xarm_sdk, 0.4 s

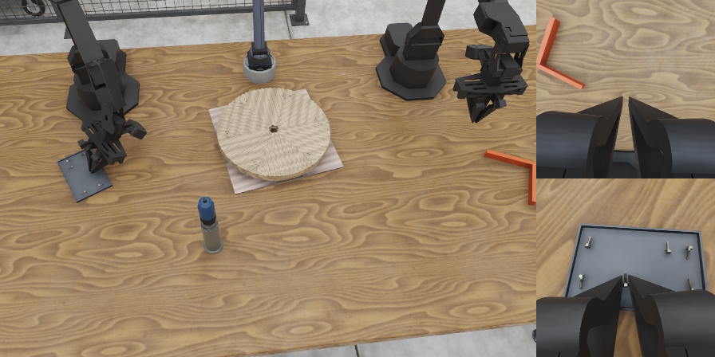R 333 -468 777, 29 -45 -84, -82 -57 1, 6. L 400 469 957, 10 0 -100, -1 -100 -1, 6. Camera 1031 -111 1744, -54 8 -84, 11 99 2
right.set_servo_cartesian([332.7, -468.1, 777.2, 179.0, -32.5, -55.0])
right.set_gripper_position(78)
left.set_servo_cartesian([400.2, 468.8, 956.6, -179.7, -5.5, -0.6])
left.set_gripper_position(79)

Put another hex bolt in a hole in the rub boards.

right.set_servo_cartesian([339.9, -444.5, 802.7, 182.1, -30.3, -57.5])
right.set_gripper_position(0)
left.set_servo_cartesian([400.2, 468.7, 956.5, -179.7, -5.4, -0.6])
left.set_gripper_position(81)
